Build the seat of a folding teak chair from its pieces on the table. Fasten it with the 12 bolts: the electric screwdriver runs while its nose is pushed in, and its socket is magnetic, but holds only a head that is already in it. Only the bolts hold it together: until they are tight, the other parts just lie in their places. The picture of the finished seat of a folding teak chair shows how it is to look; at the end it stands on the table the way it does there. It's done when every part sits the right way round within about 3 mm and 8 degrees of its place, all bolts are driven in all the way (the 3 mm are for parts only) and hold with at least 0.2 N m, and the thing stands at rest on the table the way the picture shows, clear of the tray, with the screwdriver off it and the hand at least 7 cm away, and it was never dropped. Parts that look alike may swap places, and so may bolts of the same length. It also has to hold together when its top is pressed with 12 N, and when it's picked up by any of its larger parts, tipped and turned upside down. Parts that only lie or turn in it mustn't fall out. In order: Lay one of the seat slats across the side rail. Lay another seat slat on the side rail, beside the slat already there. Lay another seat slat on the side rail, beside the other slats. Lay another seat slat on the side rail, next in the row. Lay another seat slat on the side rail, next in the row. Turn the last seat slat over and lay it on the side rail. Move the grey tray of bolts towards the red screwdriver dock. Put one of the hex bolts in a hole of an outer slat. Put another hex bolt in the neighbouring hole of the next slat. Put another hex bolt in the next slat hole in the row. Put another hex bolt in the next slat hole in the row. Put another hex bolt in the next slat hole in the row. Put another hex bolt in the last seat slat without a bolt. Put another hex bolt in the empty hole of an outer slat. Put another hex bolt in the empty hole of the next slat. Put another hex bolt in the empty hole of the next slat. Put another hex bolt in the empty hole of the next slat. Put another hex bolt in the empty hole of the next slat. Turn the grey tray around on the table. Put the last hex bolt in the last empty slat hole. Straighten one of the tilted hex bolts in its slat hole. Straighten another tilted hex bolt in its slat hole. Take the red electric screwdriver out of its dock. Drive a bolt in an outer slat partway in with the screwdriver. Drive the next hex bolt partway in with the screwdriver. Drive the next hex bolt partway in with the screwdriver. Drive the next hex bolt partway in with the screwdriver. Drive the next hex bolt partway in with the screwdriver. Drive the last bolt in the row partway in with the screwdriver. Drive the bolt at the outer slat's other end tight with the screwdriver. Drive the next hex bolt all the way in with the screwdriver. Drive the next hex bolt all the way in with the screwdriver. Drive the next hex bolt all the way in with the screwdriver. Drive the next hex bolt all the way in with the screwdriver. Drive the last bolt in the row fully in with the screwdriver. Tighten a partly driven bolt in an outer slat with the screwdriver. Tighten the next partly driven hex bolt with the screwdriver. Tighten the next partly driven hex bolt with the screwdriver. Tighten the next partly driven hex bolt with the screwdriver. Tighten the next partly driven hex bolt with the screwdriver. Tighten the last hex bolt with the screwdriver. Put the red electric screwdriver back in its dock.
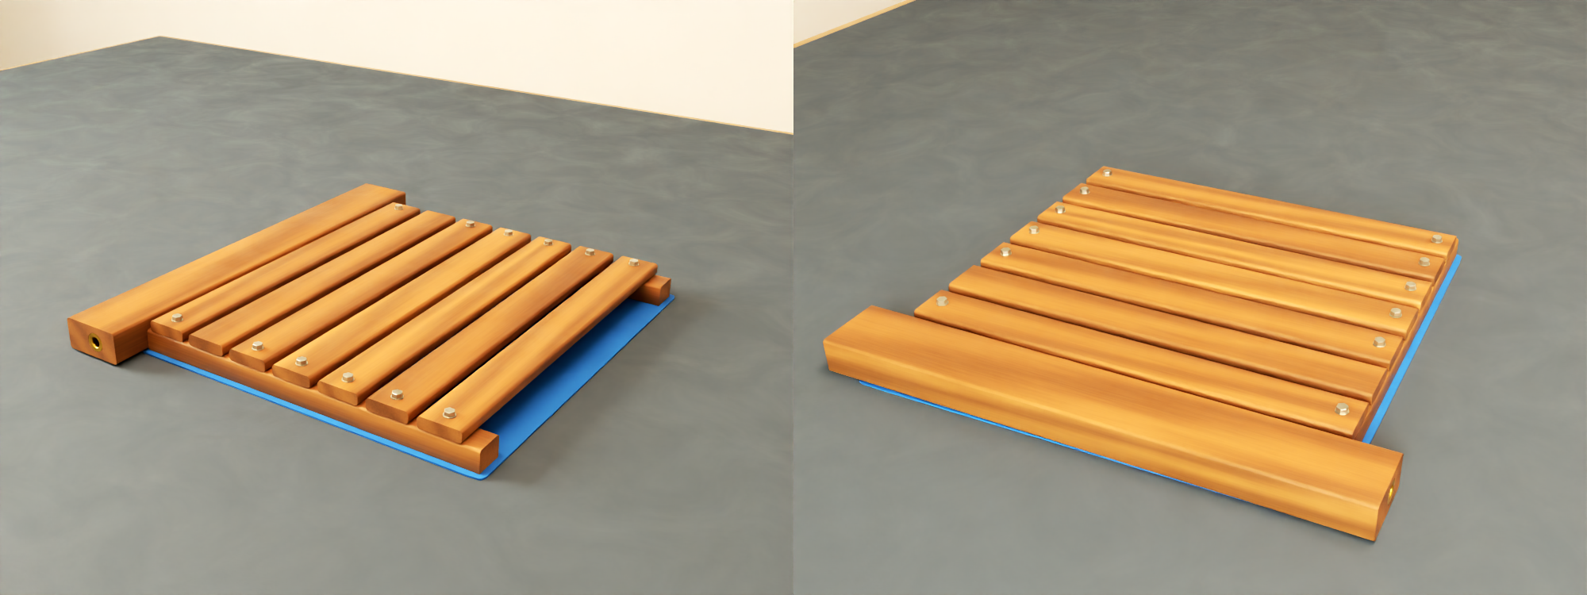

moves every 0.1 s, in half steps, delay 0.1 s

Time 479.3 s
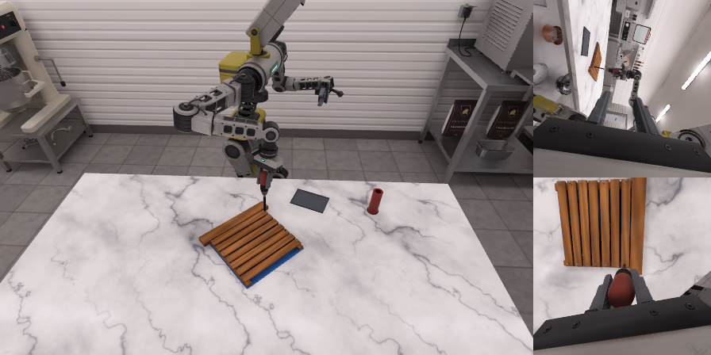C540 R496701476487598484422500562032e433635491 L567685613467499406500400501040e521699696

hold
hold
hold
hold
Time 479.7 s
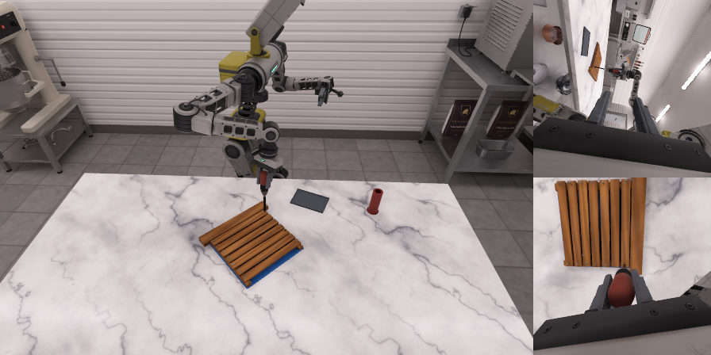C540 R496701476487598484422500562032e433635491 L567685613467499406500400501040e521699696

R498504499
hold
R498502499
hold
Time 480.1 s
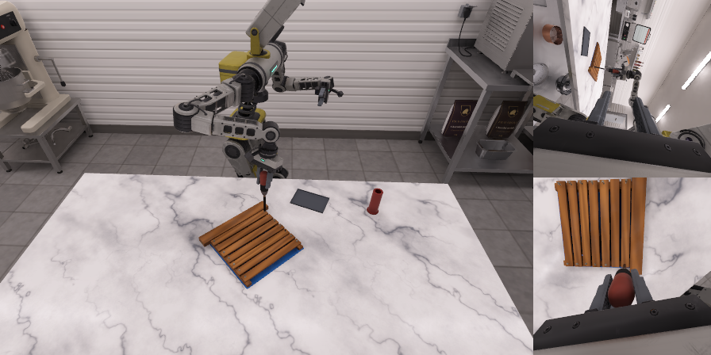C540 R496701476487598484422500562032e432635491 L567685613467499406500400501040e521699696

hold
R498504499
hold
hold
